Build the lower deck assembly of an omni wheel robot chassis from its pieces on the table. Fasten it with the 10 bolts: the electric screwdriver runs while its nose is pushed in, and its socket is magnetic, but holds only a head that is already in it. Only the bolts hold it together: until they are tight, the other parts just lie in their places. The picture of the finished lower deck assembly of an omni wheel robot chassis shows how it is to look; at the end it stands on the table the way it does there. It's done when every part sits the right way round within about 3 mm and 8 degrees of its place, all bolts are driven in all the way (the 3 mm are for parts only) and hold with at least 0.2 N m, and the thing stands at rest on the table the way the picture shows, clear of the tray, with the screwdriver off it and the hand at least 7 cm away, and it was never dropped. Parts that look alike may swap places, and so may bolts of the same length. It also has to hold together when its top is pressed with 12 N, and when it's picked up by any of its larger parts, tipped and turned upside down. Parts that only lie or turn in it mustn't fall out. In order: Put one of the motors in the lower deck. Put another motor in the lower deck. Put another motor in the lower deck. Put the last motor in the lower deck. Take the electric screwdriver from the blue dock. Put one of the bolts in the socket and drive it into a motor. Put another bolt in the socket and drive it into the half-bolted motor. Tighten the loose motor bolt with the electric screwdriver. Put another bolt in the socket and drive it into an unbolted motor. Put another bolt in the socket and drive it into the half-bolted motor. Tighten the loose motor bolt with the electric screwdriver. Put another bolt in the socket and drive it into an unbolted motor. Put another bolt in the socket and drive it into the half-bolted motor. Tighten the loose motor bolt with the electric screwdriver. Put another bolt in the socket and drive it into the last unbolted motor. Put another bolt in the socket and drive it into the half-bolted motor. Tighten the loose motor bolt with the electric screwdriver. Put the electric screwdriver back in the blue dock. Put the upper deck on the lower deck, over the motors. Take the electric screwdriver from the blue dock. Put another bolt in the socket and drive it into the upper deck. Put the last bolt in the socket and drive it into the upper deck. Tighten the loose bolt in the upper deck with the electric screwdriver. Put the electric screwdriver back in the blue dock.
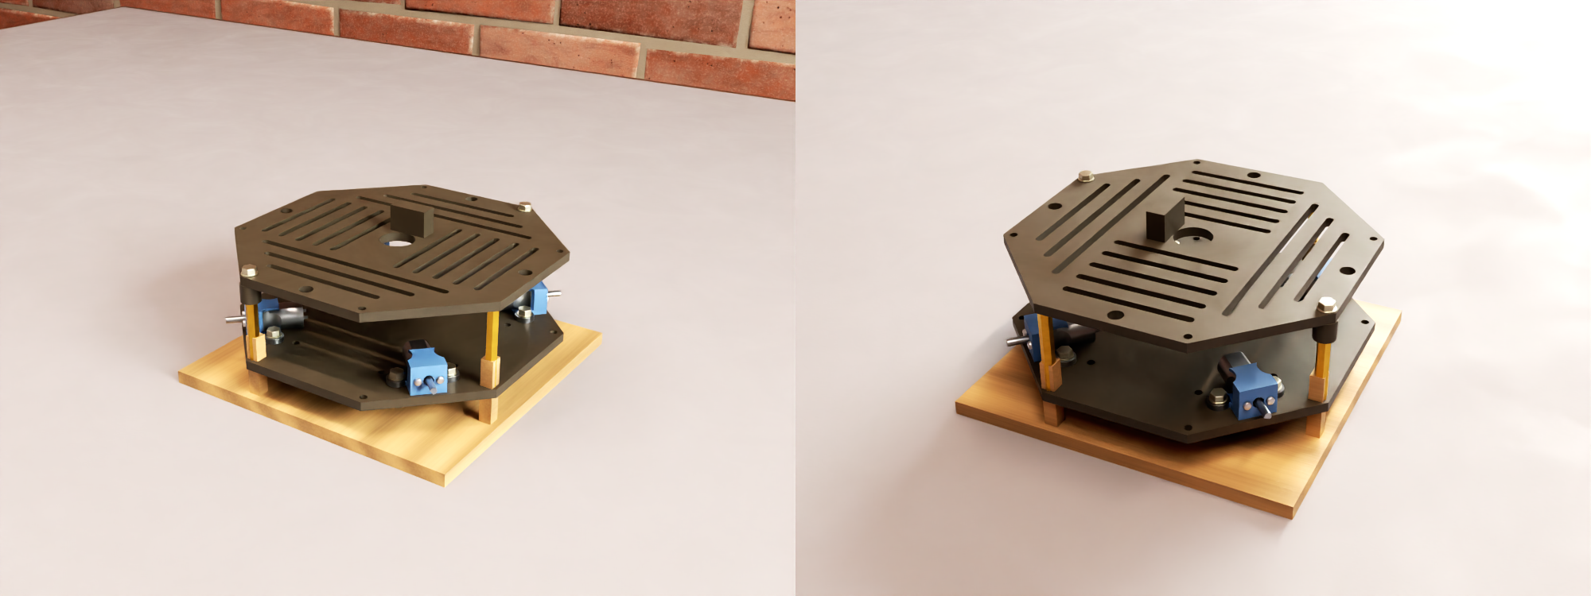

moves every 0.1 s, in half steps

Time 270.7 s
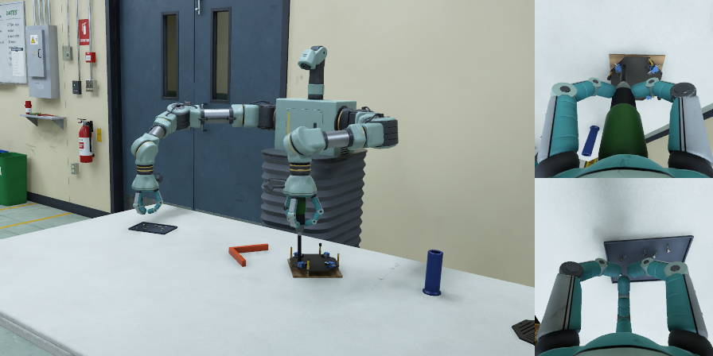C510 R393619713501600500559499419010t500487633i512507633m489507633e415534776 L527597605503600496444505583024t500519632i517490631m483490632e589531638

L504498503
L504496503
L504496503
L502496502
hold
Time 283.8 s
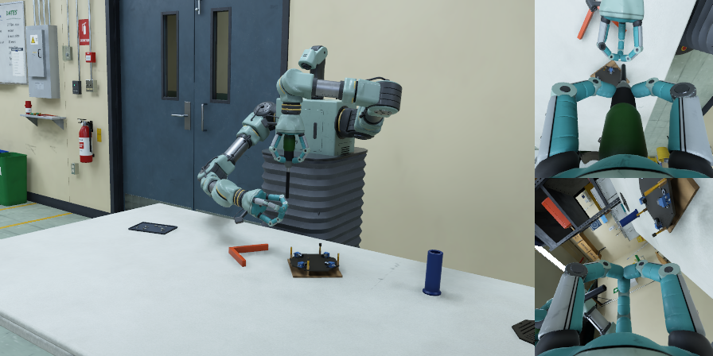C510 R517596642581511443546549574000t500492632i506504632m493504632e452589745 L519557644499600501501499600024t500519632i517490631m483490632e590505642

hold
hold
hold
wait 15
Lm520512483
hold
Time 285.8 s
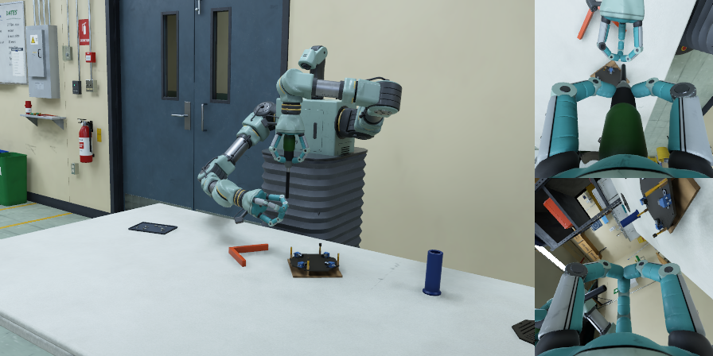C510 R517596642581510442547549574000t500492632i506504632m493504632e453590745 L519557644499600501501499600024t500519632i517490631m483490632e590505642

Li478514481
hold
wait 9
L498500502500504500500
L494510499500508500500
L491522496500512500500
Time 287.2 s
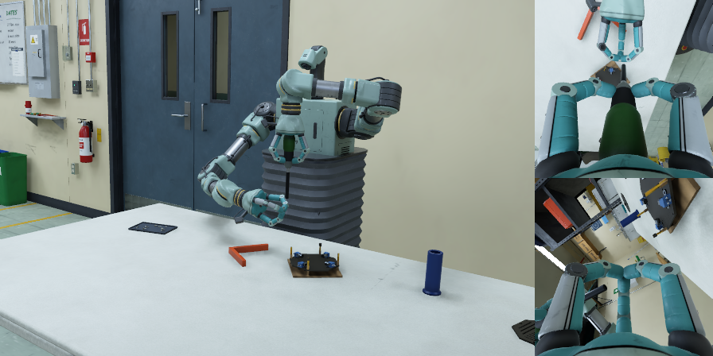C510 R517596642581510442547549574000t500492632i506504632m493504632e453590745 L519558644499600501503499600024t500520632i517490631m483490632e590506642

L489532494498514500500
L489532494498514500500
L492524497
L496514501
L498506502500502500500
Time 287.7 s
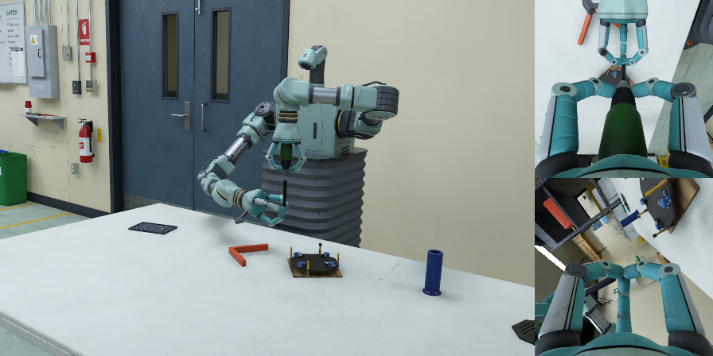C510 R517596642581510442547549574000t500492632i506504632m493504632e453590745 L517564642500600500510500599024t500520632i517490631m483490632e588509641

L499502504
R499496504 L500500502m521511484
Ri495497497m505497497 L502500502500496500500
L501498504500488500500
L501498504500484500500
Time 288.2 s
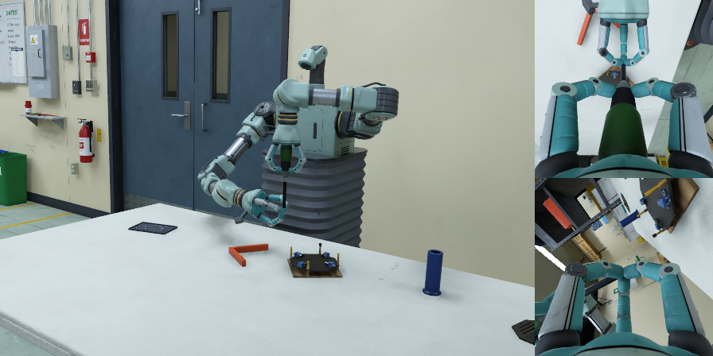C510 R517596642581510442547549574000t500492633i506504633m493504633e453590745 L517565642500600501509499600024t500520632i518490631m483490632e588509641

L499498506500486500500
L499498504500498500500
L497498504500516500500
L498498502500526500500
L500498502500528500500
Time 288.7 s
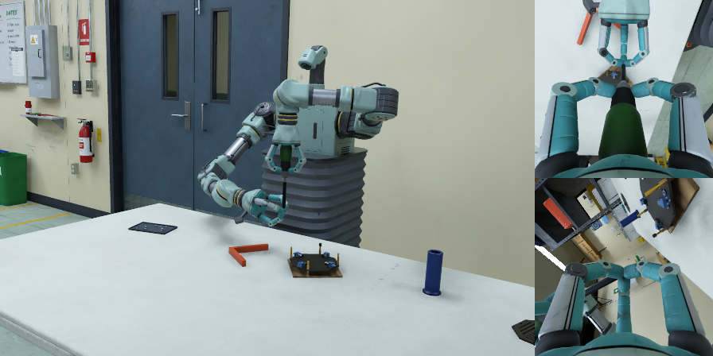C510 R517596642581510442547549574000t500492633i506504633m493504633e453590745 L517565642500600501510499600024t500519632i518490631m483490632e588510641

L502496502500516500500
L502498502500498500500
L502496502500488500500
L502494502
L499484504
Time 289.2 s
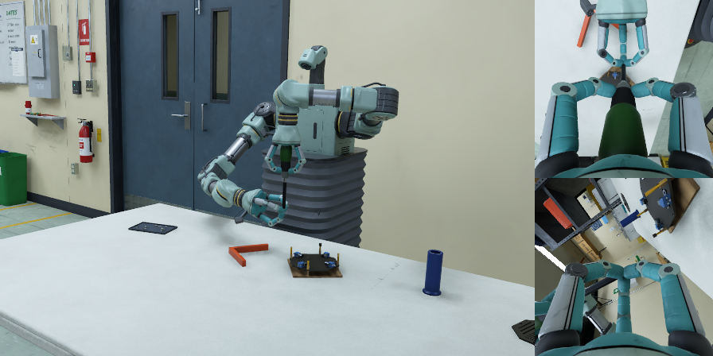C510 R517596642581510442547549574000t500492633i506504633m493504633e453590745 L517565642499600501512499599024t500520632i518490631m483490632e588509641

L499470504
L499456504498498500500
L499448504
Ri495497496m505497496 L499454504
Rt500504497i494497495m506497495
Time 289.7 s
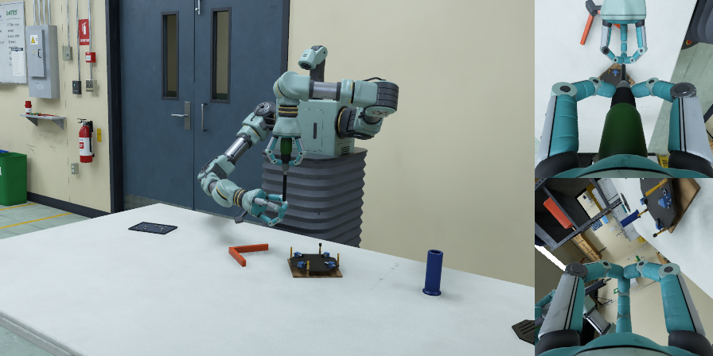C510 R517596642581510442547549574000t500492633i506504633m493504633e452590745 L517559642499600500510500599024t500519632i518490631m483490632e588505643

L500506502
Rm506497496 L500514502
Lm520512483
hold
L501496504
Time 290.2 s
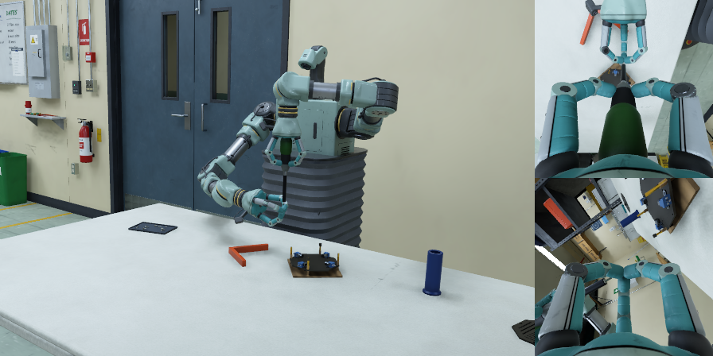C510 R517596642581510442547549574000t500492633i506504633m493504633e452590745 L517560642500600500510500599024t500520632i518490631m483490632e588506642

Li478513481
Lt501484489
Lt501484489
Lt501484489
Lt501484489
Lt501484489
Lt501484489
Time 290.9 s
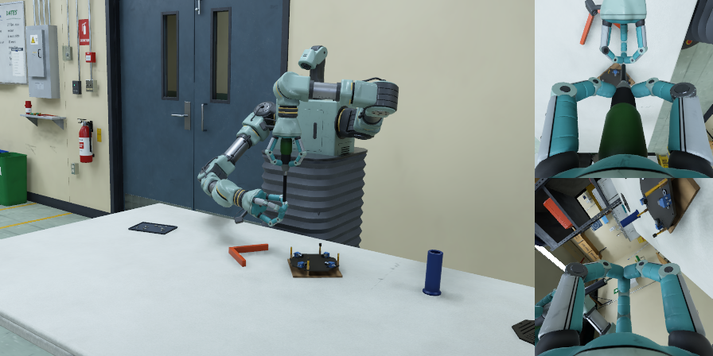C510 R517596642581510442547549574000t500492633i506504633m493504633e452590745 L517560642500600500510500599024t500519632i517490631m483490632e588506642

Lt501484489
Lt501484489
Lt501484489
Lt501484489
Lt501484489
Lt501484489
Lt501484489
Lt501484489
Lt501484489
Lt501484489
Lt501484489
Lt501484489
Lt501484489
Lt501484489
Lt501484489m520512484
Lt501484489
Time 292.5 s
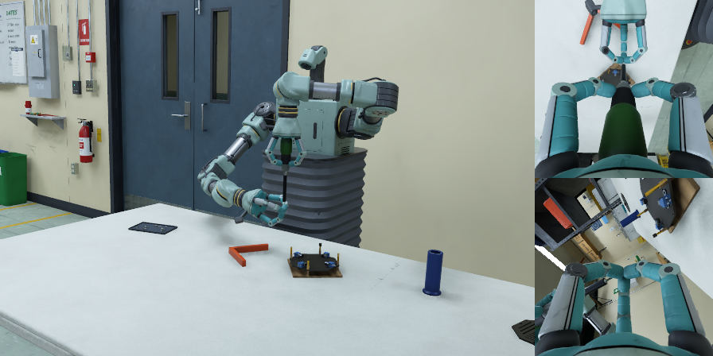C510 R517596642581510442547549574000t500492633i506504633m493504633e452590745 L517560642500600500510500599024t500519632i517490631m483490632e588506642

Lt501484489
Lt501484489
Lt501484489
Lt501484489
Lt501484489
Lt501484489
Lt501484489
Lt501484489
Lt501484489
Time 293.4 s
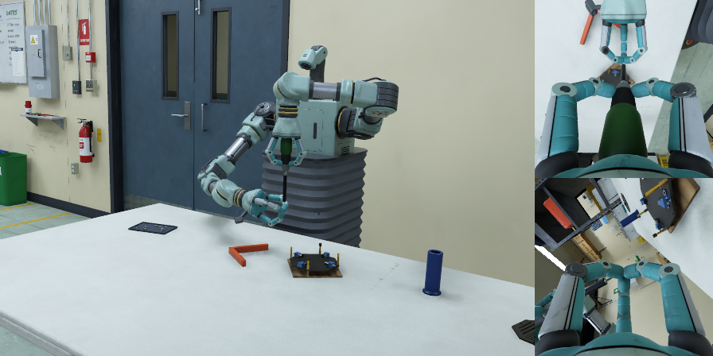C510 R517596642581510442547549574000t500492633i506504633m493504633e452590745 L517560642500600500510500599024t500520632i517490631m483490632e588506642

Lt501484489
Lt501484489
Lt501484489
Lt501484489i478514481
Lt501484489
Lt501484489
Lt501484489
Lt501484489
Lt501484489
Lt501484489
Lt501484489
Lt501484489m520511484
Lt501484489
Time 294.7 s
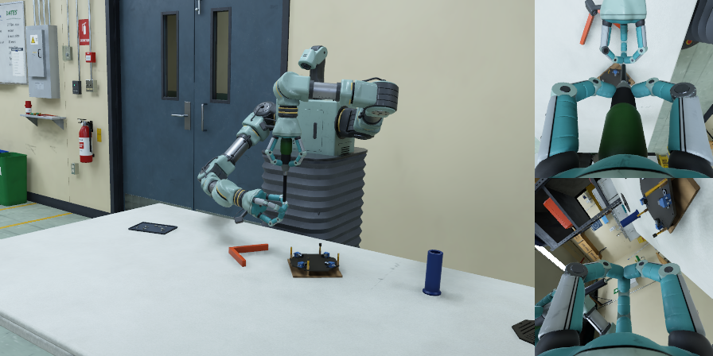C510 R517596642581510442547549574000t500492633i506504633m493504633e452590745 L517560642500600500510500599024t500520632i517490631m483490632e588506642

Lt501484489
Lt501484489
Lt501484489
Lt501484489
Lt501484489
Lt501484489
Lt501484489
Lt501484489
Lt501484489
Lt501484489
Lt501484489
Lt501484489
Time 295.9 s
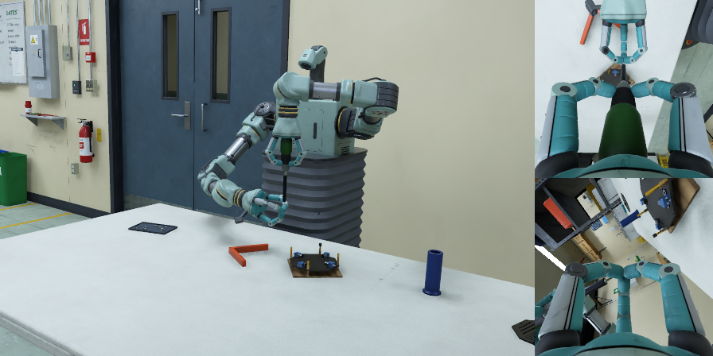C510 R517596642581510442547549574000t500492633i506504633m493504633e452590745 L517560642500600500510500599024t500520632i517490631m483490632e588506642

Lt501484489
Lt501484489
Lt501484489
Lt501484489
Lt501484489
Lt501484489
Lt501484489
Lt501484489
Lt501484489
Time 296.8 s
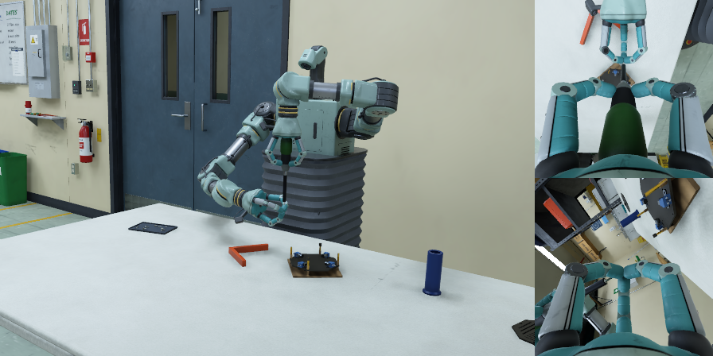C510 R517596642581510442547549574000t500492633i506504633m493504633e452590745 L517560642500600500510500599024t500520632i517490631m483490632e588506642

Lt501484489
Lt501484489
Lt501484489
Lt501484489
Lt501484489
Lt501484489
Lt501484489
Lt501484489
Lt501484489m520512484
Ri494497496 Lt501484489
Rt500502498i497498497m503498497 L500492502t501484489
Rt500498499i502501499m499501499 L502492498500498500500t501484489
Rt500495500i505503500m496502500 L506494487500492500500t501484489
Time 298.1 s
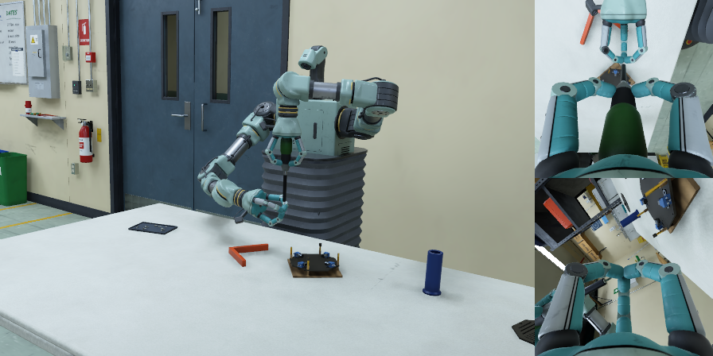C510 R517596642581510442547549574000t500492632i507504632m493504632e452590745 L517559642500600500510500599024t500520632i517490631m483490632e588506642

R499496504 L513504474500484500500t501484489
R491498506502500502500 L519518453502472502500t501484489
R477500512503500505500 L526534434502460502500t501484489
R455502522508502512500 L531550420502452502500t501484489
R433504533511504516500 L535562411502446502500t501484489
